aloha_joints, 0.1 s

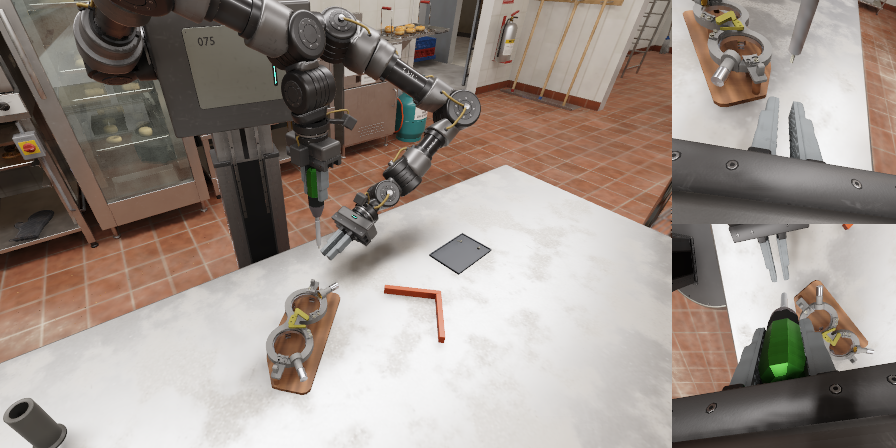R joints 118 -13 -113 101 -55 21 -87, 406 76 258, 0 1 -100, 92 39 0, 33. L joints 46 52 -104 114 9 -3 -136, 392 105 68, 31 -86 -40, -94 -34 0, 12. Torso joints 769. Base. Camera 1018 -119 642, -75 29 -59, 38 93 -2
[0.803, 0.906, -1.817, 1.996, 0.153, -0.047, -2.381, 0.11, 2.055, -0.236, -1.979, 1.767, -0.957, 0.362, -1.522, 0.30, 0.769, 0.000, 0.000, 0.000]

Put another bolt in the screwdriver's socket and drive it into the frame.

[0.846, 0.913, -1.832, 2.032, 0.137, -0.091, -2.349, 0.00, 2.043, -0.194, -2.004, 1.749, -0.962, 0.365, -1.516, 0.01, 0.768, 0.000, 0.000, 0.000]
